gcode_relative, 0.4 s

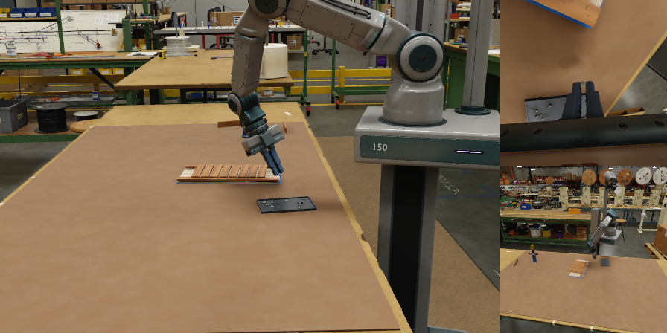R -3 -364 65, 3 46 -89, -66 68 32, 6. Base. Camera 1535 27 547, -92 -28 -28, -29 96 -2

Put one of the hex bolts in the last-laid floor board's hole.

G91 G1 X-85.1 Y-40.2 Z1.5 A-18.3 B14.2 C1.3 S0.4
